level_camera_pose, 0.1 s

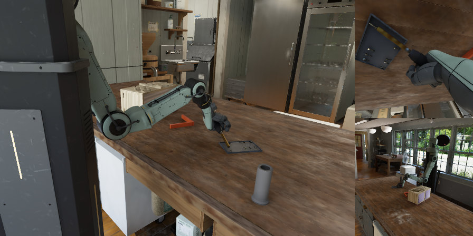R 247 364 1009, 92 25 31, -33 91 24, 0, tips 44 76 123, 27 49 78, 7 48 78, -13 45 71. Base. Camera 425, 1 32 95, 100 -2 0
R562591502592525531467591524000t500500500i500500500m500500500r500500500 B500500500

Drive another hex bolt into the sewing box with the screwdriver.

R561590503591526531466591524000t499502499i501506491m500508494r499507494
